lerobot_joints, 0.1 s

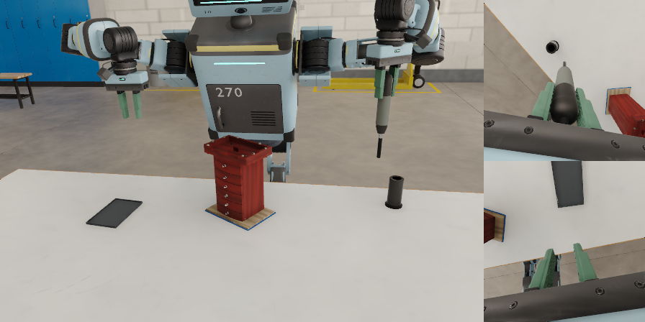R joints 145 59 -105 120 -73 91 -121, 420 -272 271, 0 1 -100, 1 -100 -1, 29. L joints 140 79 -86 112 -75 112 -104, 393 430 334, 0 -1 -100, 64 -77 1, 32. Torso joints 407. Base. Camera 1450 275 575, -90 -20 -38, -20 98 -4
{"right_j1.pos": 144.7, "right_j2.pos": 59.1, "right_j3.pos": -104.9, "right_j4.pos": 120.2, "right_j5.pos": -72.8, "right_j6.pos": 90.9, "right_j7.pos": -120.9, "right_grip.pos": 27, "left_j1.pos": 139.7, "left_j2.pos": 78.9, "left_j3.pos": -86.4, "left_j4.pos": 111.7, "left_j5.pos": -75.1, "left_j6.pos": 112.1, "left_j7.pos": -104.2, "left_grip.pos": 29, "t1.pos": 407.0, "forward.pos": 0.0, "left.pos": 0.0, "turn_left.pos": 0.0}

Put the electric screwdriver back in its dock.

{"right_j1.pos": 144.3, "right_j2.pos": 59.1, "right_j3.pos": -105.2, "right_j4.pos": 120.3, "right_j5.pos": -73.1, "right_j6.pos": 90.5, "right_j7.pos": -121.0, "right_grip.pos": 27, "left_j1.pos": 136.6, "left_j2.pos": 84.2, "left_j3.pos": -86.4, "left_j4.pos": 110.8, "left_j5.pos": -79.0, "left_j6.pos": 110.9, "left_j7.pos": -111.4, "left_grip.pos": 20, "t1.pos": 409.4, "forward.pos": -0.1, "left.pos": 0.0, "turn_left.pos": 0.0}
